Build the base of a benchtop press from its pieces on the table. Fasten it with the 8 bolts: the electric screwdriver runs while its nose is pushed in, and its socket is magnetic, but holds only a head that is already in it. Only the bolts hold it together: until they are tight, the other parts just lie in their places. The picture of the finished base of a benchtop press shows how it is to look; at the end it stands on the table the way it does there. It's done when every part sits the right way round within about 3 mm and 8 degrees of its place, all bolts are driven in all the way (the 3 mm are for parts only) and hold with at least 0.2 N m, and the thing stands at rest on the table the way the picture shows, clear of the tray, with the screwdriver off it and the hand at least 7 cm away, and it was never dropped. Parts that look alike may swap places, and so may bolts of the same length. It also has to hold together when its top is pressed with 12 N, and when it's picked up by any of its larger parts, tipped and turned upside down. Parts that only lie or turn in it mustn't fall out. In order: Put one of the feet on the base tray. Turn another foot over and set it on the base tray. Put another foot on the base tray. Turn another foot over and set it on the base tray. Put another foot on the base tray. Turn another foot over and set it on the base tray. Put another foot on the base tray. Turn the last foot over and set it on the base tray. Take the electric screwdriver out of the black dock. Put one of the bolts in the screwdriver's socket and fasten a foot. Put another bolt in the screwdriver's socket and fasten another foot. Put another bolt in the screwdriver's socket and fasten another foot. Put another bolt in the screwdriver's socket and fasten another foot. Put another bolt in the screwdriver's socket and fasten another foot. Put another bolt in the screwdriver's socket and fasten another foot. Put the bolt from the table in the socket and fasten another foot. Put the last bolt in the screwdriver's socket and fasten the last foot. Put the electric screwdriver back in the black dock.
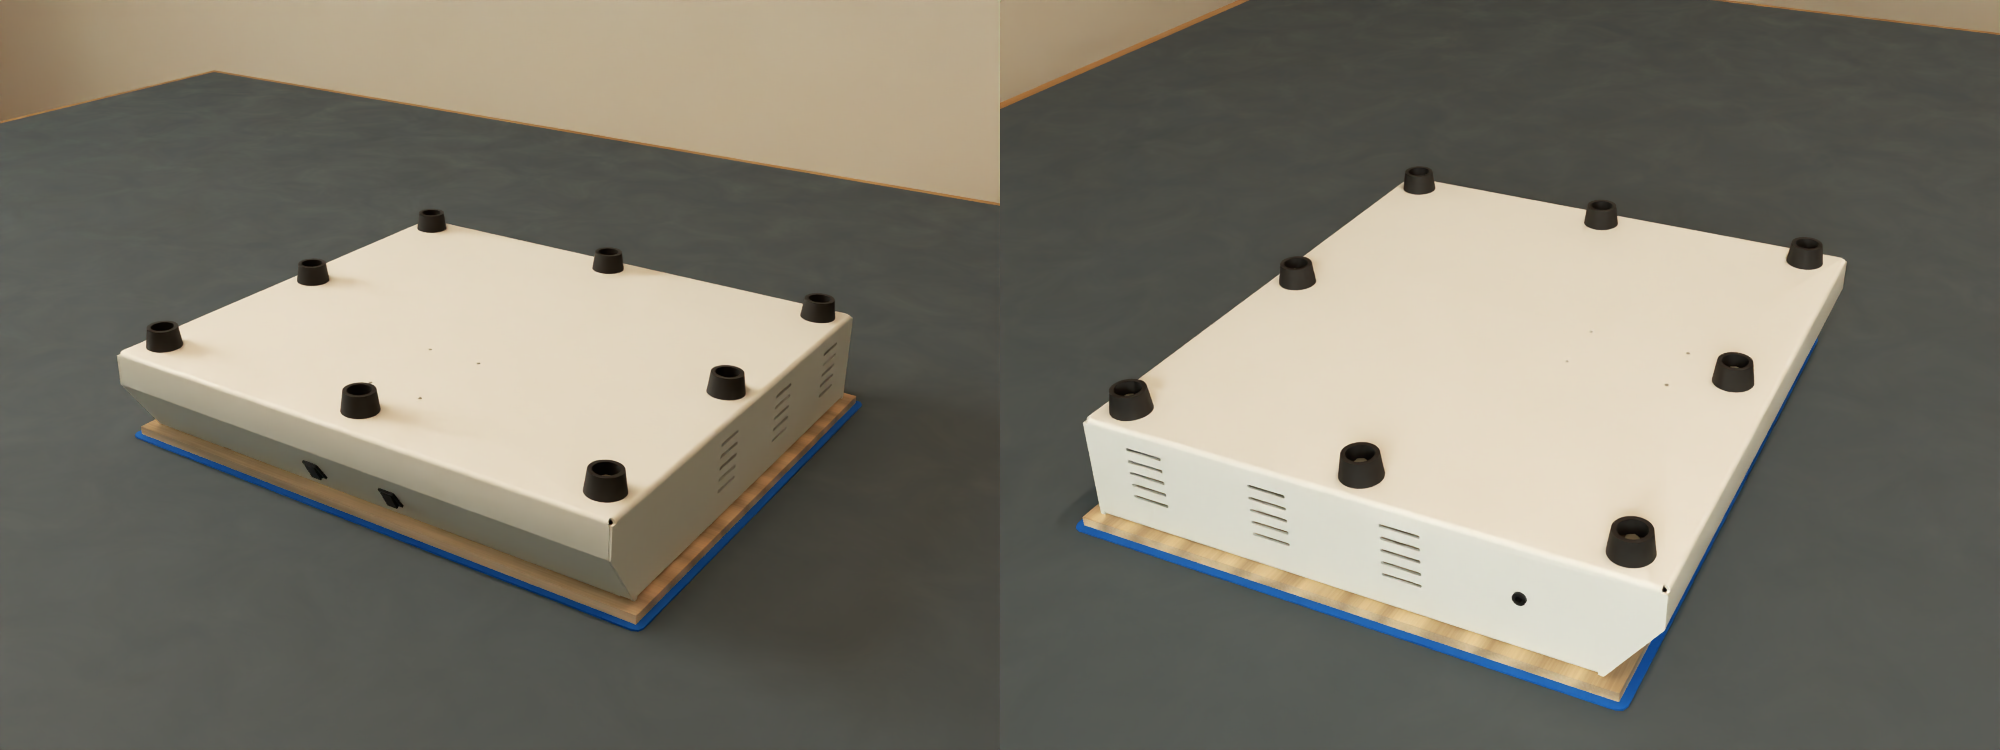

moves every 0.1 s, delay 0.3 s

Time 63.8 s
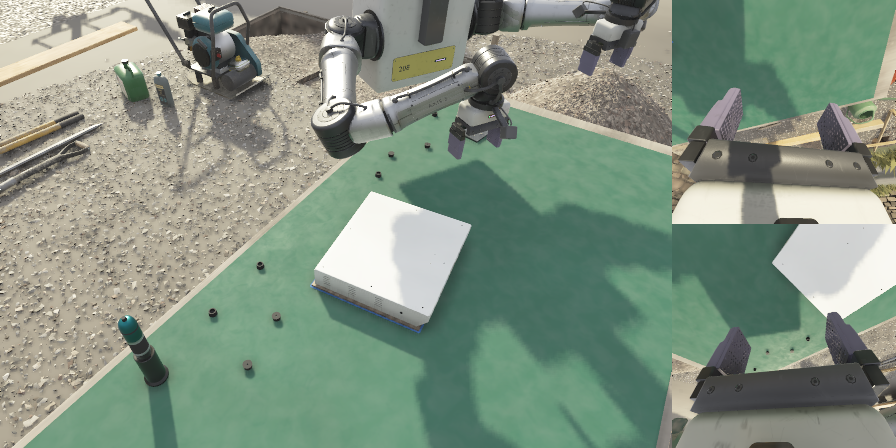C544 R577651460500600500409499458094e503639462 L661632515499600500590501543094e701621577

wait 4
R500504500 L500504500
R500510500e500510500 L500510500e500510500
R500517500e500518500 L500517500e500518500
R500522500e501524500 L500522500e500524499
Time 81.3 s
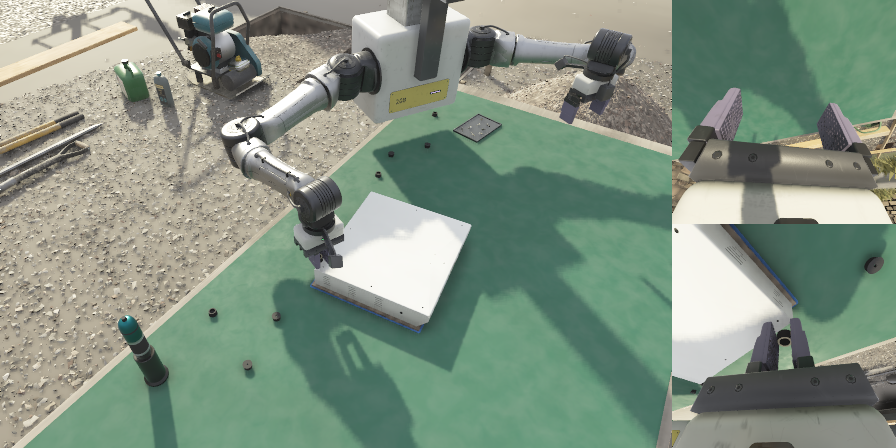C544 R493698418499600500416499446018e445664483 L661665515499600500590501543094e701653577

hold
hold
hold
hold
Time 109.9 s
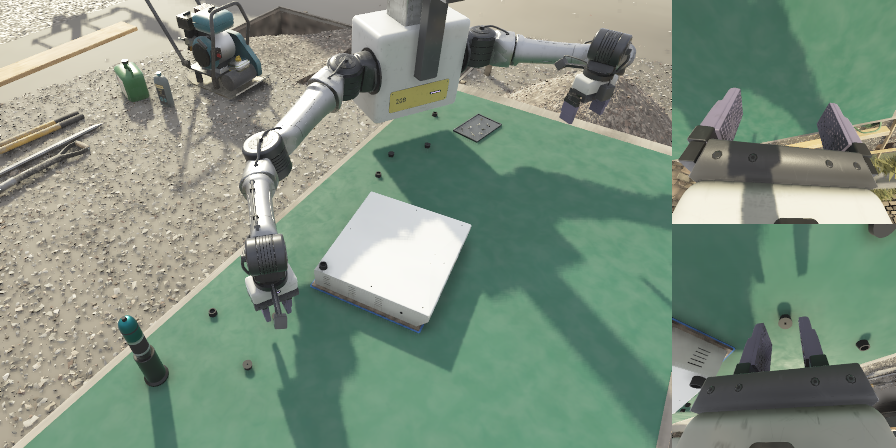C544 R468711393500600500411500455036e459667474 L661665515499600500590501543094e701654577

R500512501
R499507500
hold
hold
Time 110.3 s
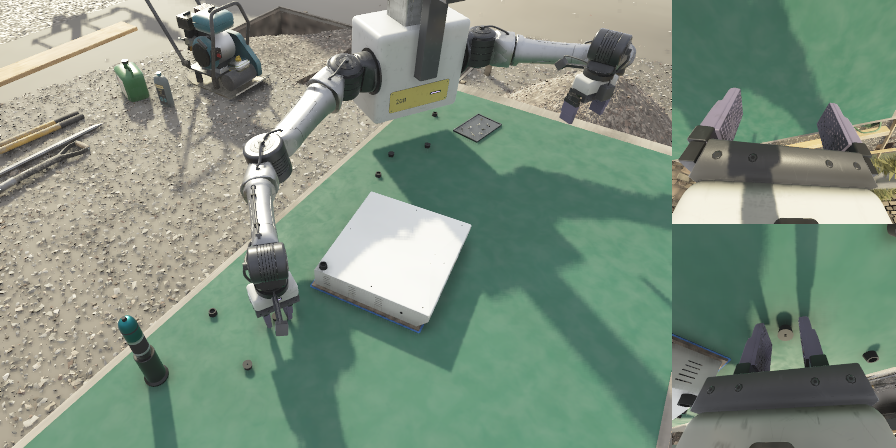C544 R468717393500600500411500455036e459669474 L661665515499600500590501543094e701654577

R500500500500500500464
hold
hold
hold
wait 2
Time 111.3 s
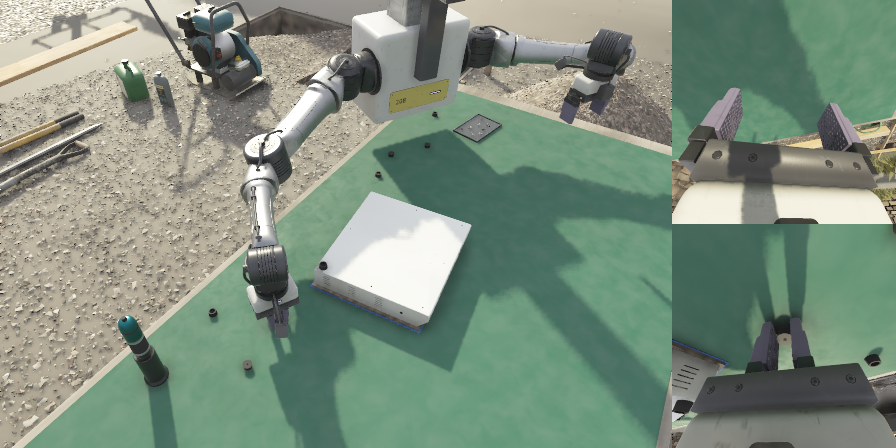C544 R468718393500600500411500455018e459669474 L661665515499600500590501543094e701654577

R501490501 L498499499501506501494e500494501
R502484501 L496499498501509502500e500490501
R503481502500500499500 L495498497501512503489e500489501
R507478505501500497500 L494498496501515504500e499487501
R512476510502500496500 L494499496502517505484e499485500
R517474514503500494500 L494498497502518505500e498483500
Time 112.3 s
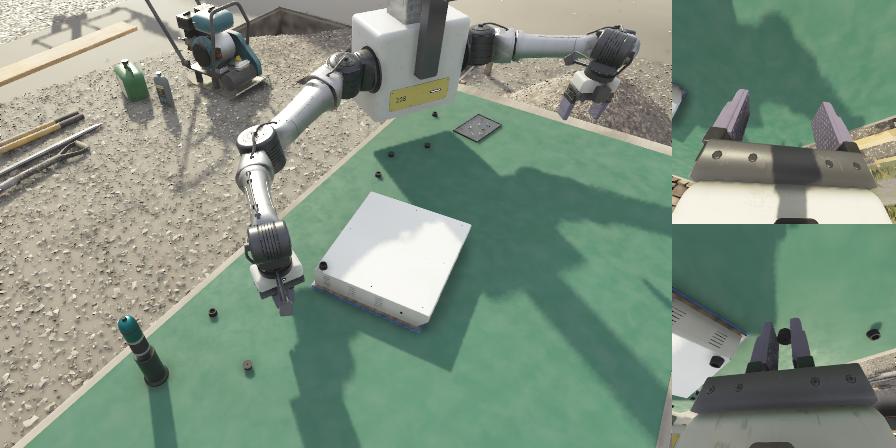C544 R473703398506600502411507456018e455664476 L658664513491600505599508511078e701645577

R529488524506500488500 L494497497501518504495
R530489523505500488500 L493497496501517505500e496494492
R531491523505500489500 L493498497502517505495e496490493
R531492523506500488500 L494498497502518504500
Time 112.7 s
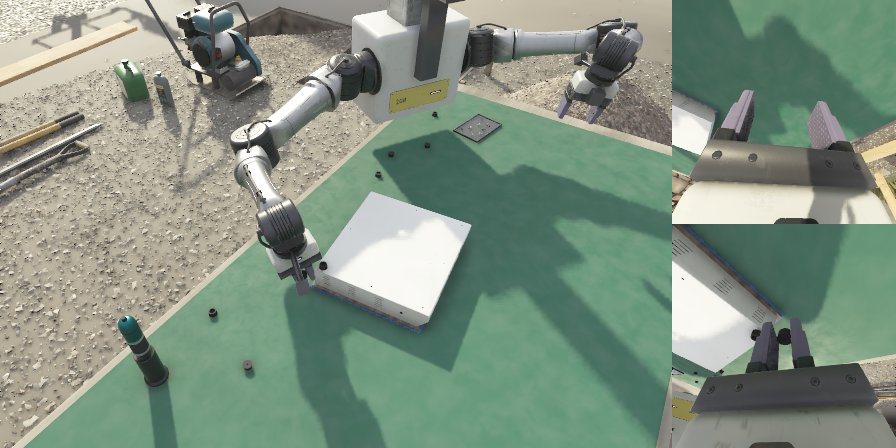C544 R485696407520597510413522457018e451664479 L655663512486598511598515485068e699640575

R531492524506500488500 L494499497502518505495e495492492
R531492524506501488500 L494499496502518505500
R530492524506501488500 L494498496502517504495e494492491
R531493523505500488500 L494499496502517504500e494491491
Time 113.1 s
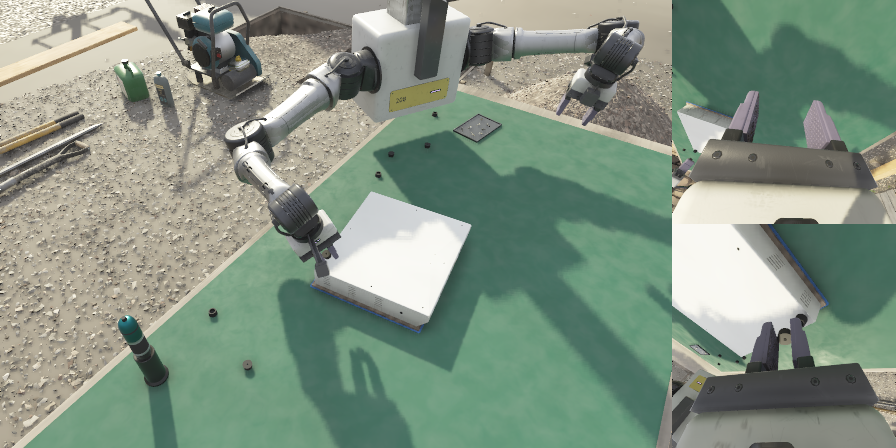C544 R498691417536592517418540459018e447665482 L652662510483597517589522460057e697638572

R531492523505500489500 L494497497501518505496e493489493
R531491524505500489500 L494498497502518505500e492489492
R531492524506500488500 L494498497502517504496e491487491
R531491523506500488500 L494498497502518503500e491487490
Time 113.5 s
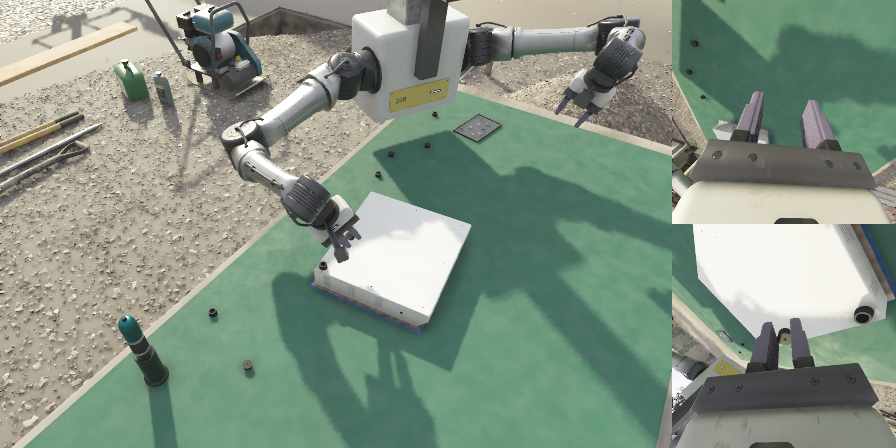C544 R511688428551583524426556464018e445666484 L649661508482595525573530438047e695634568

R530491523505500488500 L494498496503518502500e490486489
R530491523505501488500 L494499496504518502500e487482489
R529492523506501488500 L494499497504518501497e486480491
R530492524506500488500 L494499498504518500507e484479491
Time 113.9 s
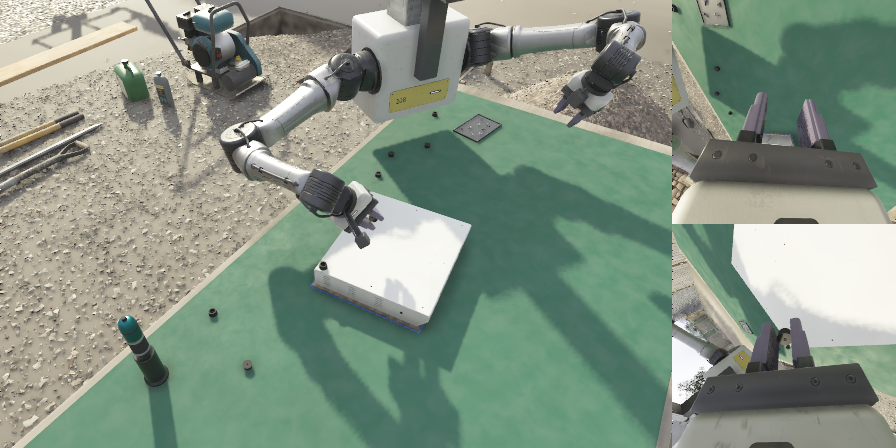C544 R525684439563571531436570469018e443668486 L647660507484593532551536422039e691629564

R530491523505500489500 L495499497504518500500e483478491
R531491522505500489500 L495499497504517500500e482478490
R530491522505500488500 L495499497504517499500e480479490
R529491523505500488500 L495500497504518498500e481483490
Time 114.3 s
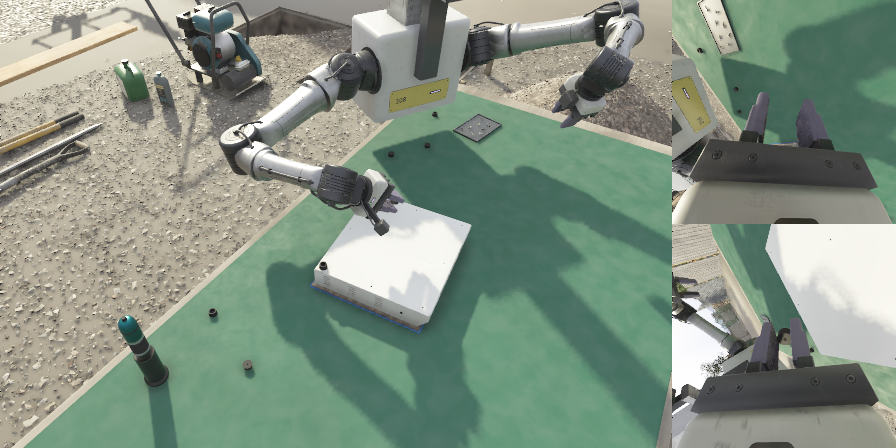C544 R538680450575556536449583476018e443670486 L644660506492591541527542413036e685620559

R529491523505501489500 L495500498505518498500e480485490
R529490523505501489500 L495499497505518498500
R529490522506500489500 L495499497504518498500e484490490
R529490522506500489500 L495499497504518498500e481485492
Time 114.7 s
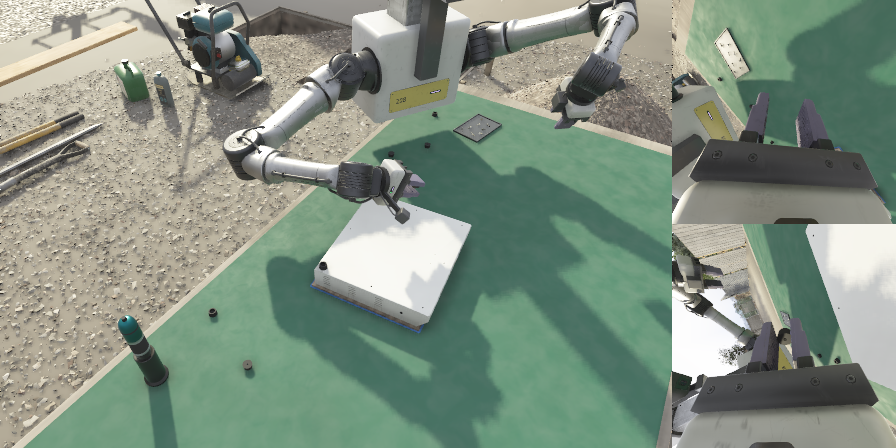C544 R551676460583540539464592482018e445674485 L642660504505588548504547412036e677612555

R528491523505500488500 L495499496504517498500
R526491522504500489500 L494500496505517498500e482490492
R523491519504500491500 L494500497505518498500e480487493
R520492516504500492500 L495499496504518498500e483490494
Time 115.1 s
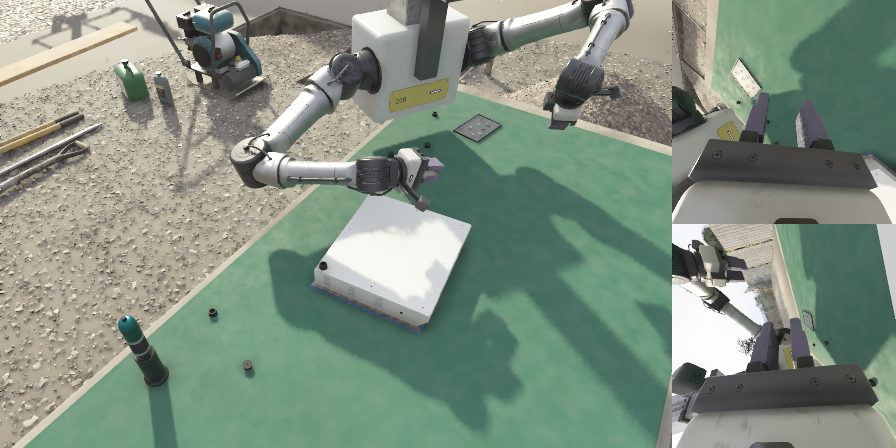C544 R563671470588523542479597491018e449679483 L640659503522584550481554418036e669606550

R517493513503500493500 L495500496504518498500e482489495
R513494510502500495500 L495499496505518498500e482490496
R508496507502500497500 L495499496505517498500
R504498503501501498500 L496500497503511499500
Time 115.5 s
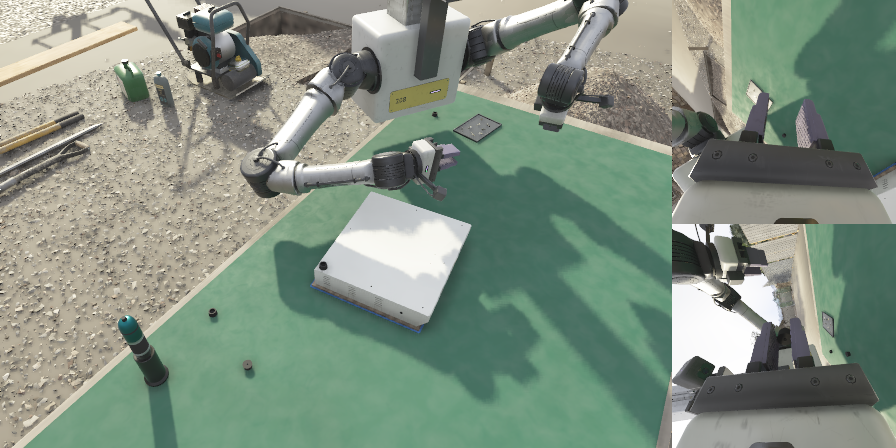C544 R574667479590507542494600497018e456685481 L638659501537579548462560430036e662602547

hold
L500500500500501500500
hold
R500500500
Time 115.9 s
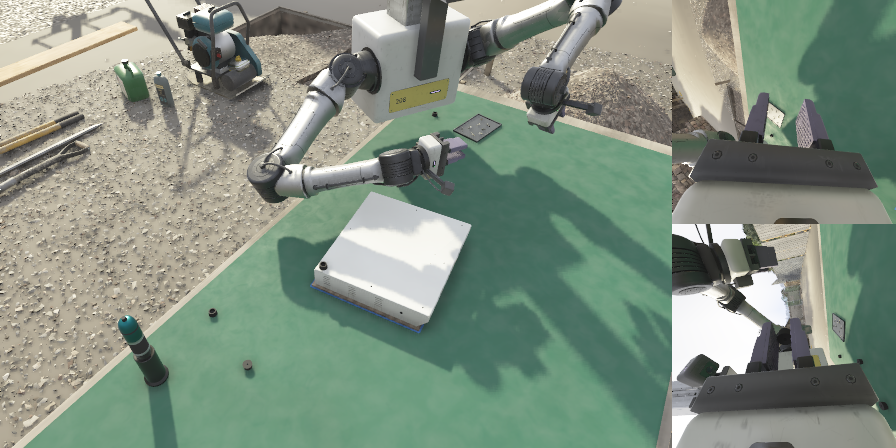C544 R578665482591500542499600500018e459688480 L636659500550575543449565444036e656600545

hold
L499500499500503500500
L497500498502510499500e490492500
L495499496503515498500e482487500
L494499495503517497500
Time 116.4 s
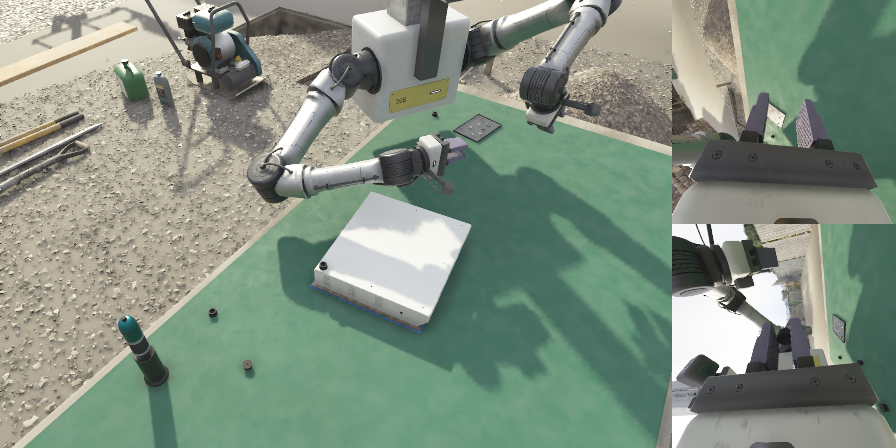C544 R578665482591500542500600500018e459688480 L636659499550575542448565445036e656600545

L494500495503518497500e490495499
L494499495502518496500
L494498495501518496500
L494499495501518496500
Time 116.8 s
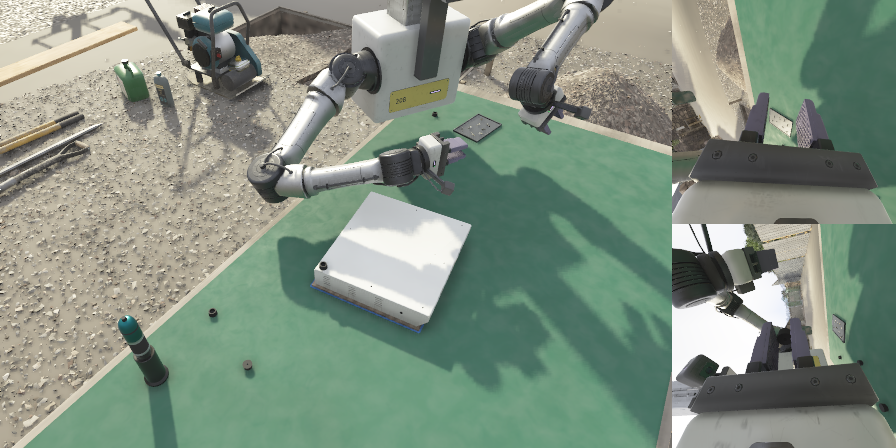C544 R578665482591500542500600500018e459688480 L634659498560573534441569458036e651597544

L494500495500518496500
L493500496499518496500
L493499496499518496500e494493504
L493499495499518495500
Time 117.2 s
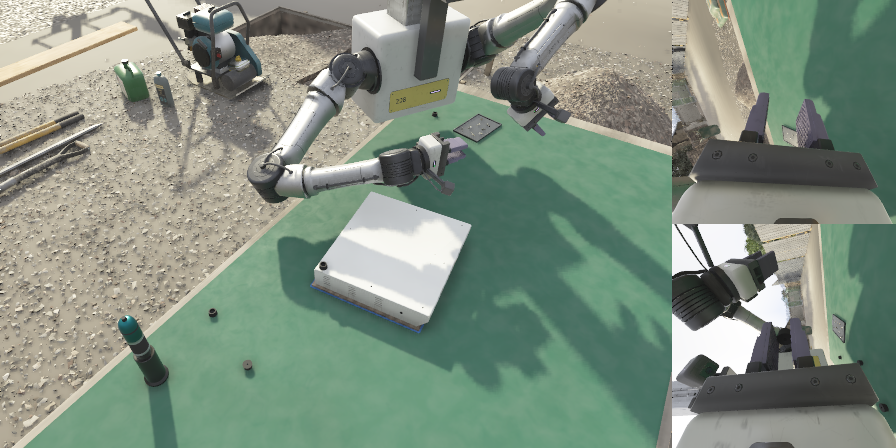C544 R578665482591500542500600500018e459688480 L631658496571568518436573477036e648595544

L493499495498518495500
L492499495498517496500
L492499495498518496500
L492499495498518495500
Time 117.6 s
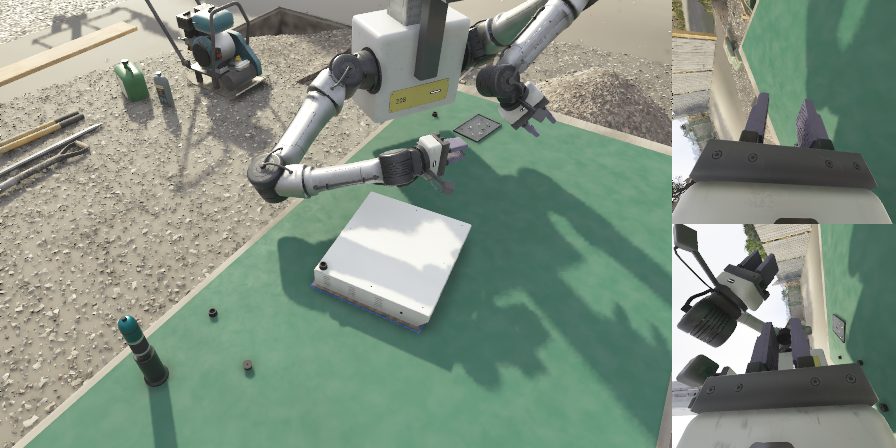C544 R578665482591500542500600500018e459688480 L628658493578563496437578495036e646593545

L492499495498517495500
L492499495498518496500e499495505
L492499495498518496500e503498504
L492499495498517495500
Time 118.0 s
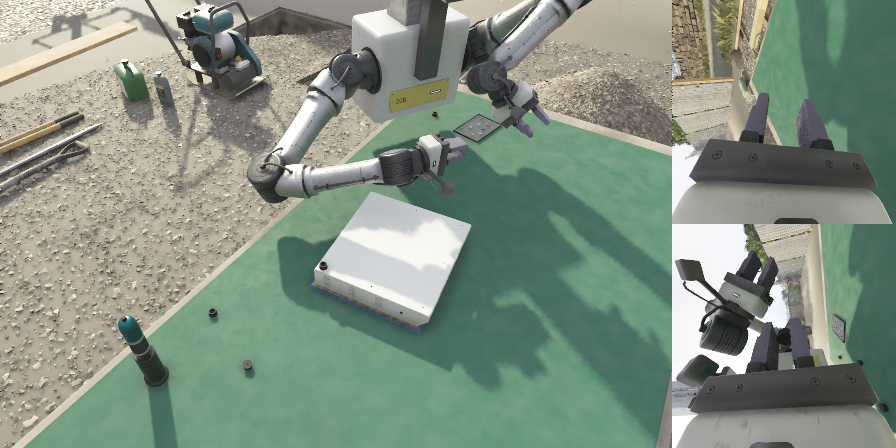C544 R578665482591500542500600500018e459688480 L625658491578557473443582509036e646591547

L491500495498518495500e507502502
L490500495498518496500
L490500496499518496500
L491499496498518495500
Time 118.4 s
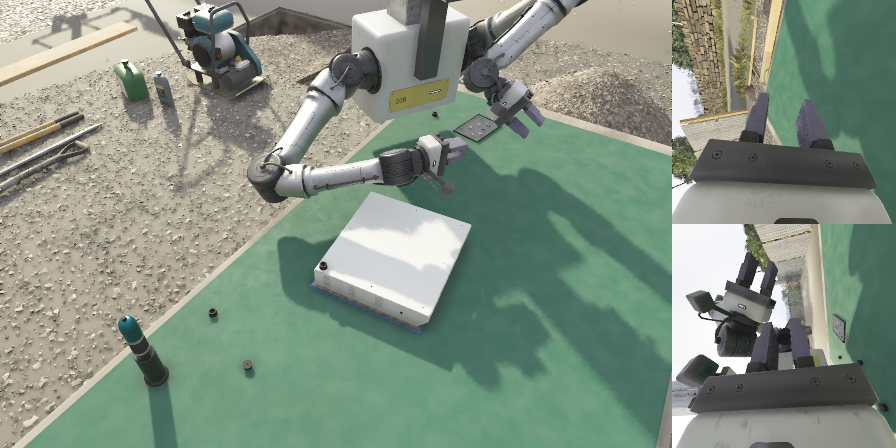C544 R578665482591500542500600500018e459688480 L621657489571550451453586520036e646590548

L491499495498518496500
L490500496498518497500
L489501496497518497500
L489501497496518498500
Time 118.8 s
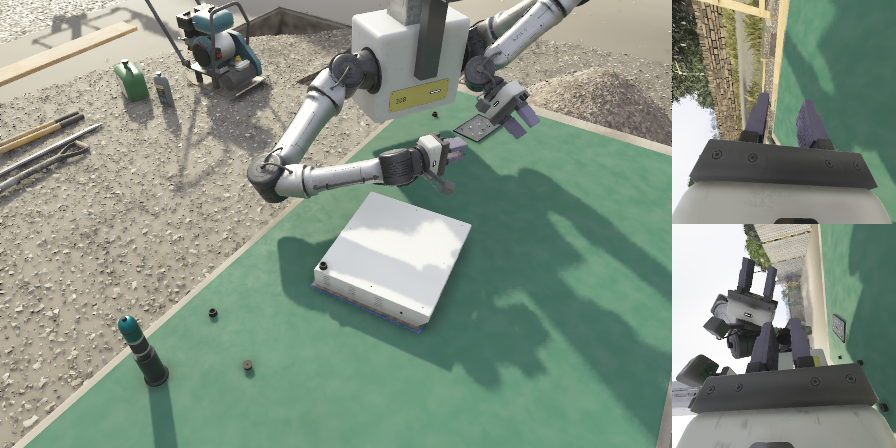C544 R578665482591500542500600500018e459688480 L617657487558544432467590529036e649590550

L489502497496518498500
L490502497496518499500
L489503498496518500500
L489502498496518500500
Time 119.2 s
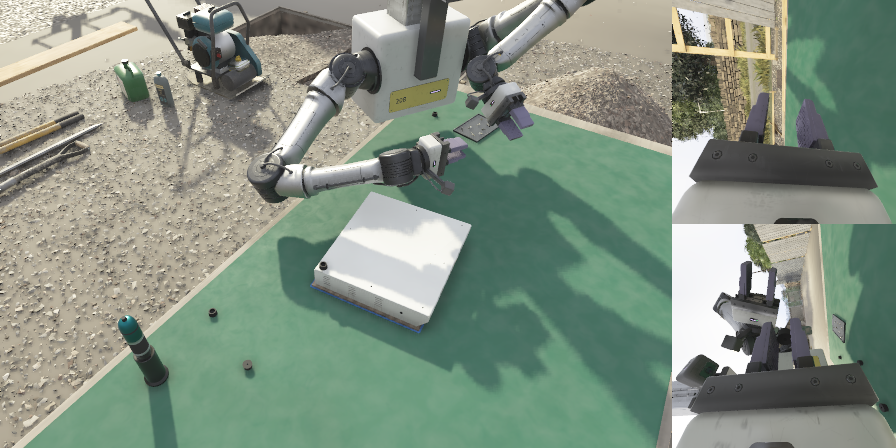C544 R578665482591500542500600500018e459688480 L612657485539538416479592532036e653591552

L488503499496518501500
L488504499496518502500
L489504499495518502500
L489504499495518502500
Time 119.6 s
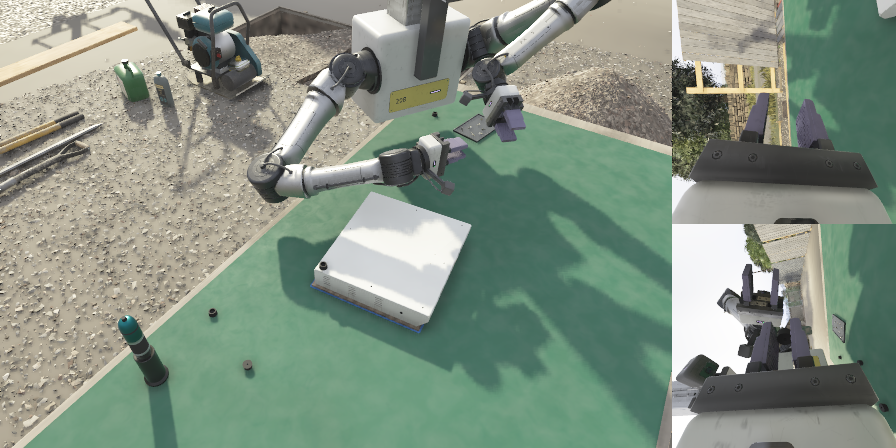C544 R578665482591500542500600500018e459688480 L607658484515532407490595531036e660595554

L488503499495518502500
L488503500495517502500
L489503500495518502500
L489503500495518502500
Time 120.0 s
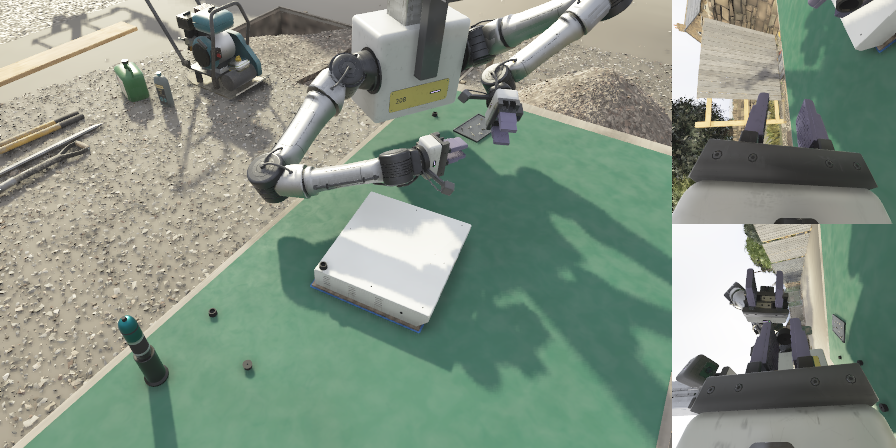C544 R578665482591500542500600500018e459688480 L602660483488526404495596526036e670602555

L489504500496518502500
L489504501496518502500
L489503501495518502500e516527501
L488503501495518502500
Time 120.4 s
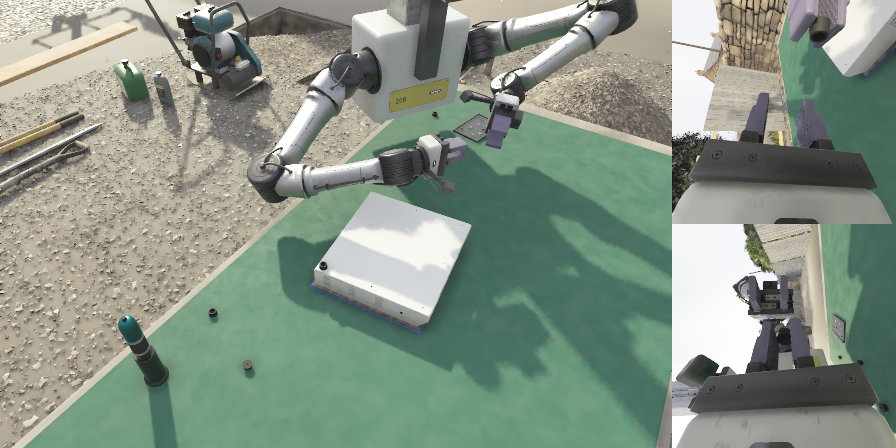C544 R578665482591500542500600500018e459688480 L596661483463518409499598520036e678612556

L488504501495518502500
L489504502495518502500
L489503503495518502500
L490503503496518502500
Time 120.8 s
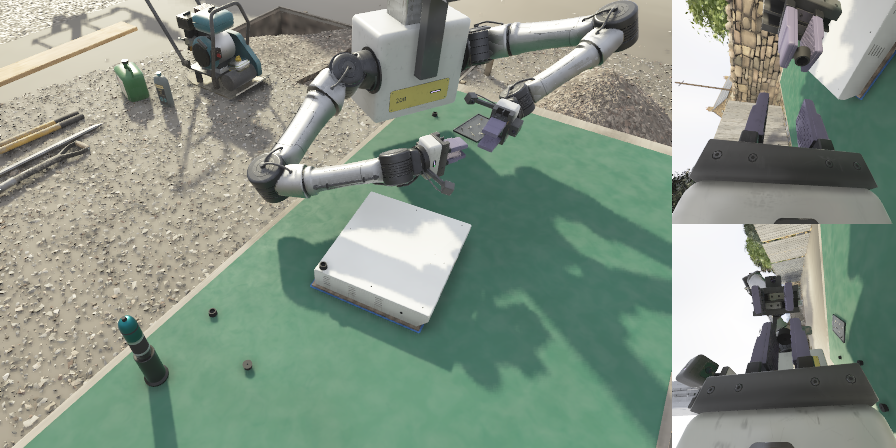C544 R578665482591500542500600500018e459688480 L591663484439511422501599513036e685624556

L491503502496517502500
L492503501496515502500
L494503501497512501500
L496502501497508501500
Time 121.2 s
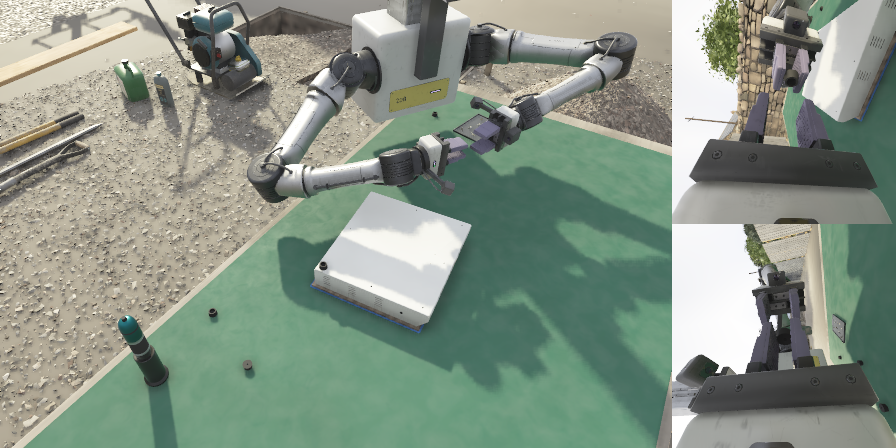C544 R578665482591500542500600500018e459688480 L586664485420504441501600506036e691646556

L497500501498505501500
hold
hold
L500500500
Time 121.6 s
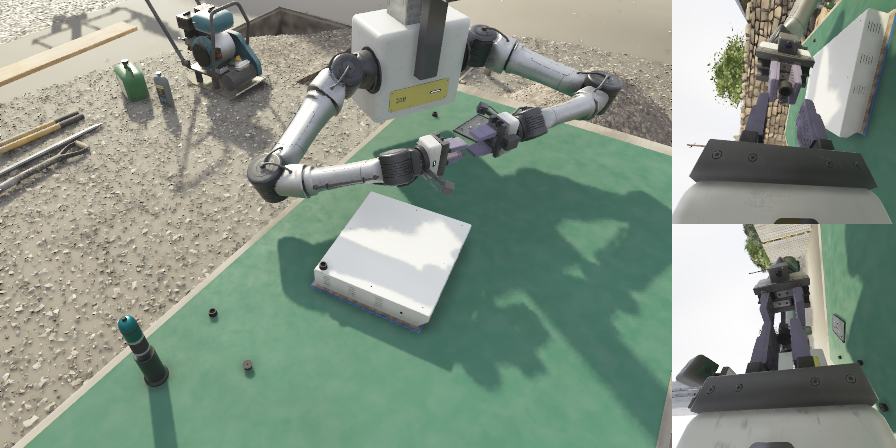C544 R578665482591500542500600500018e459688480 L584666485410501456500600501036e690672555

hold
hold
hold
hold
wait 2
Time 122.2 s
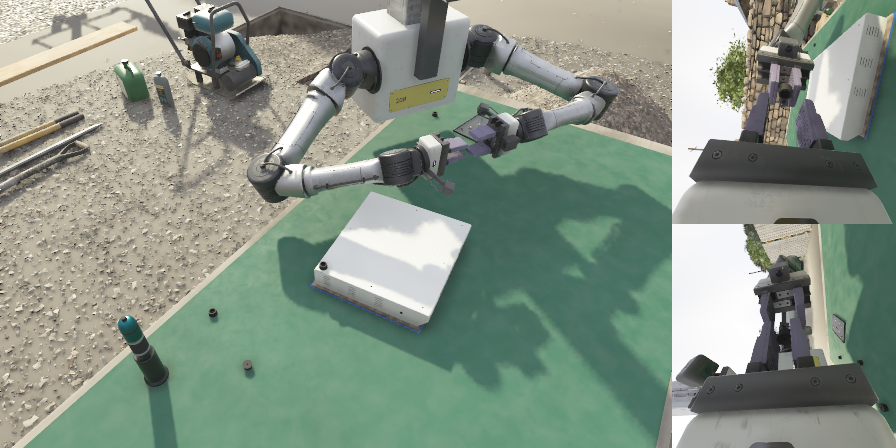C544 R578665482591500542500600500018e459688480 L583666485409500458500600500036e689674555

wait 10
L498500499
L493500497
L490500495
L489500494
L491501495
L493500497
L495500498
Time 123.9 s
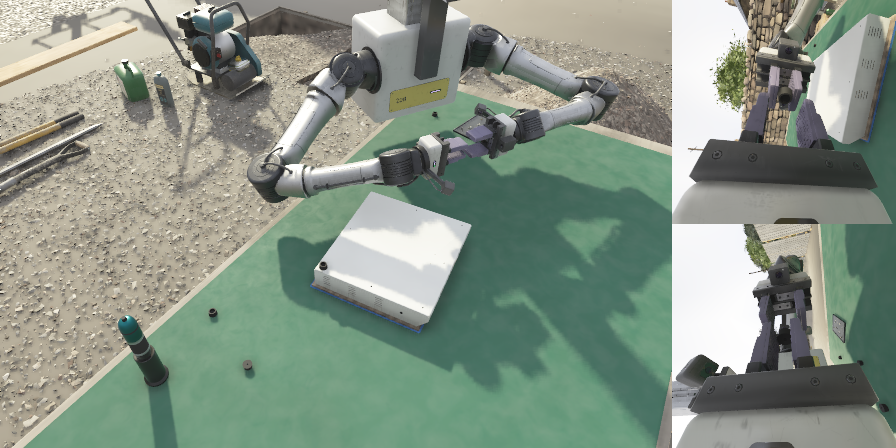C544 R578665482591500542500600500018e459688480 L581666484409500458500600500036e688673553

hold
hold
L500500500500500500464
hold
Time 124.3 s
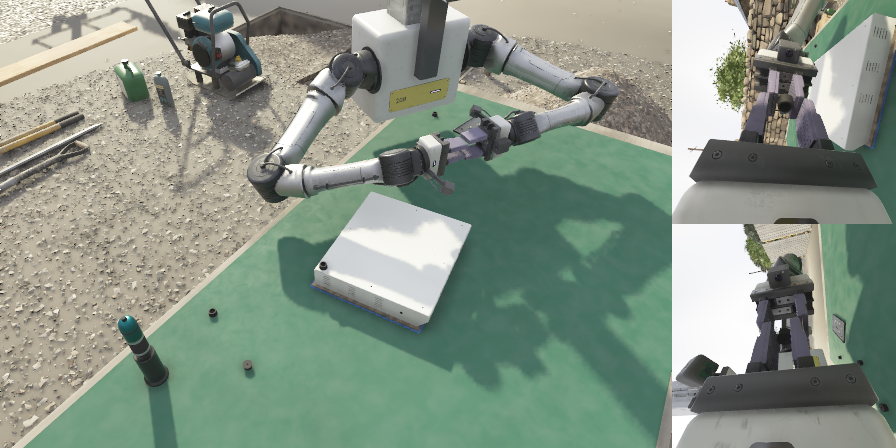C544 R578665482591500542500600500018e459688480 L578666482409500458500600500036e686671549

hold
hold
hold
hold
hold
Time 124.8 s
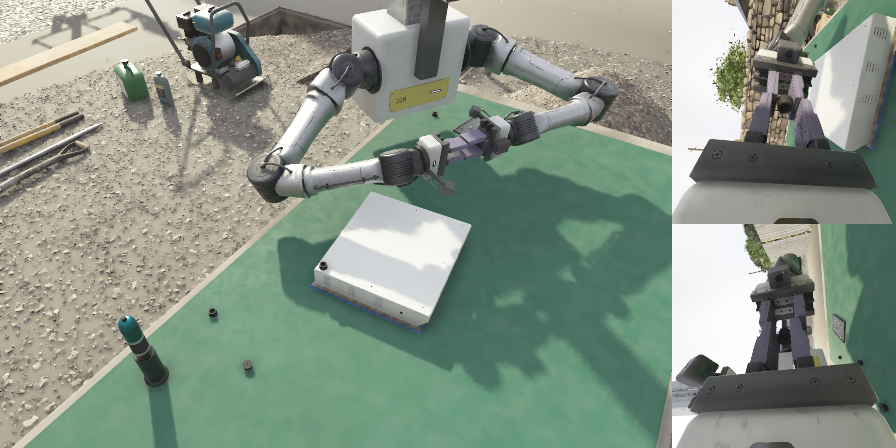C544 R578665482591500542500600500018e459688480 L577666482409500458500600500026e686671549

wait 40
R500499500500500500514
hold
hold
hold
L501499500
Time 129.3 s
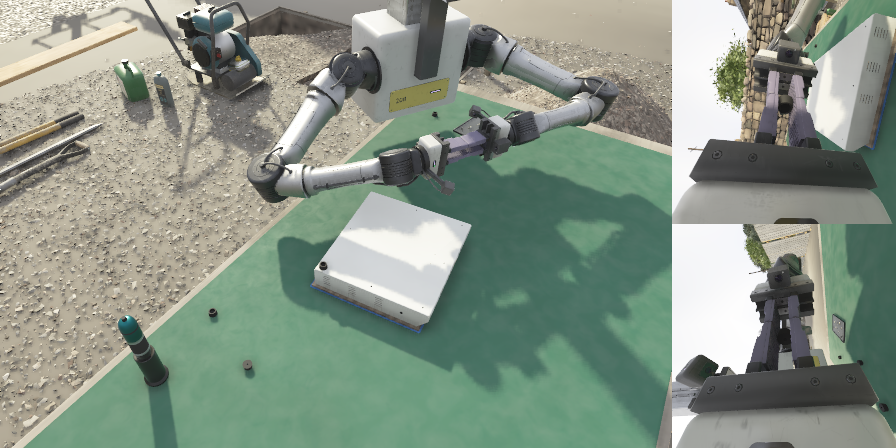C544 R578665482591501542499600500018e459688480 L577666482409500458499600500017e686671549

R496501498 L507499503
R491501496 L515500506
R486501494500500502500 L515503505502496499500
R483502492499500503500 L510504501504491497500
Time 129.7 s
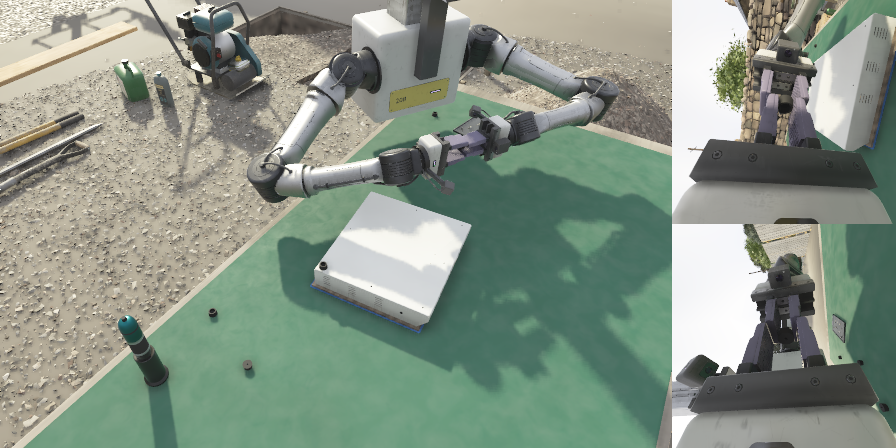C544 R578665482591500542500600500032e459688480 L578666482409500458500600500017e686671549

R485503491497501505504 L505504496504488496500e503425497
R490504492497502508500e489483501 L502504493505487495500e492422493
R492505493496502510500 L501505492506485494500
R491507494496502511500 L501507492506484494500
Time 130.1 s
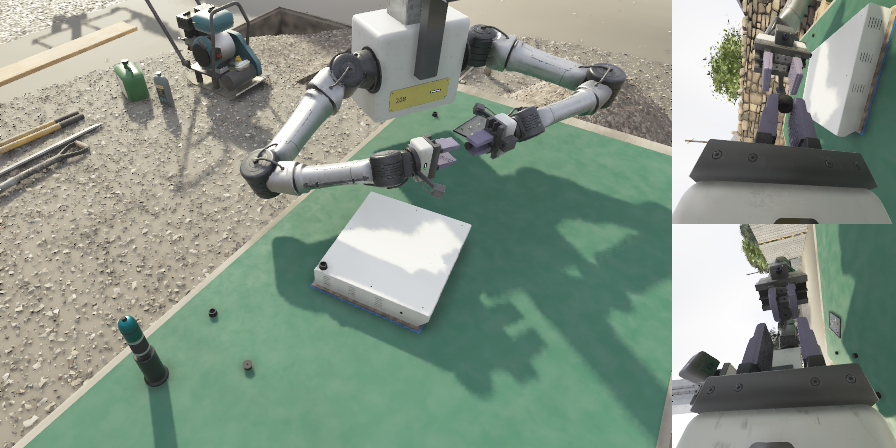C544 R571666479591504542496600499032e454686482 L583667484414504450502600504017e690663554

R490505494495503511503 L501505493506483494500
R491507493496503512500 L500508492507483494500
R490505492496503513500 L500507492507483493500
R490505492496503513500 L500506493507483494500
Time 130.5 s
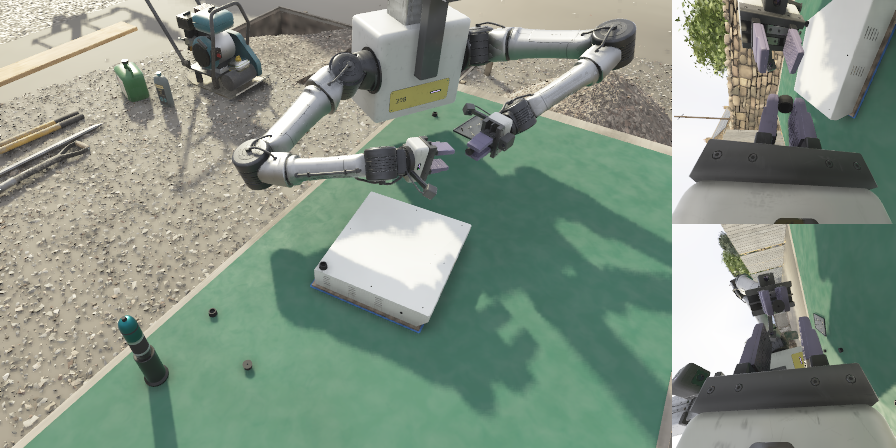C544 R568668476590520538481598493036e450679483 L584669480427515433507599513017e684632550

R490506493496503512500 L500506494507484495500
R490506493496503512500 L500507494507484495500
R490506493496502513500 L499507494507483496500
R490506492496502513500 L499506493508483497500
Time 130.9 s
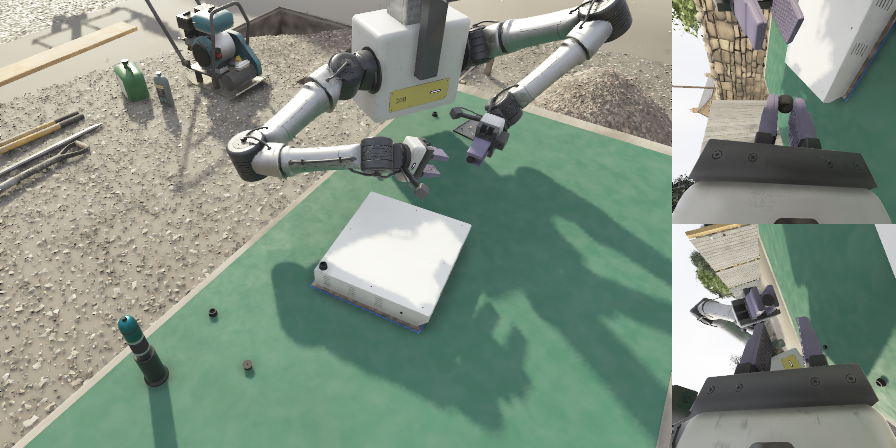C544 R563671473587539532463592488035e448672483 L584672477448528419511596526017e668611545

R490506492497503512500 L500506493508483497500
R490506493497503512500 L500506495508484498500
R490506494496503513500 L500506496508484499500e467488498
R490505494497503513500e502490497 L500506495508483499500
